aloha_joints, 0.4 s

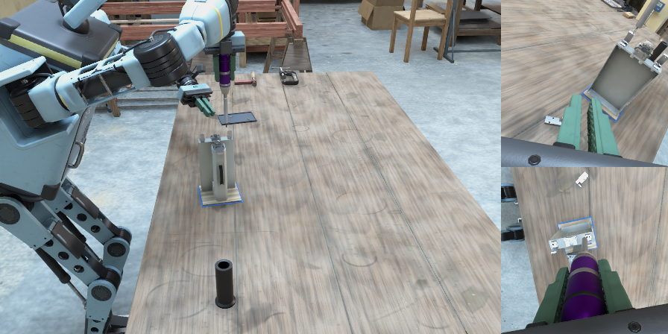R joints 135 13 -85 78 -73 102 -32, 509 -26 369, -1 2 -100, 98 18 0, 32. L joints 44 65 -36 132 -113 29 5, 450 163 180, 52 -75 -40, -77 -62 15, 9. Torso joints 418. Base. Camera 533 -1383 831, 3 87 -49, 100 -4 -1
[0.772, 1.142, -0.628, 2.309, -1.964, 0.503, 0.081, 0.08, 2.352, 0.220, -1.484, 1.367, -1.271, 1.776, -0.556, 0.29, 0.418, 0.000, 0.000, 0.000]

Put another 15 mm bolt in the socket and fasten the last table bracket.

[0.874, 1.280, -0.633, 2.150, -1.649, 0.764, -0.005, 0.09, 2.324, 0.230, -1.501, 1.365, -1.300, 1.754, -0.579, 0.00, 0.418, 0.000, 0.000, 0.000]
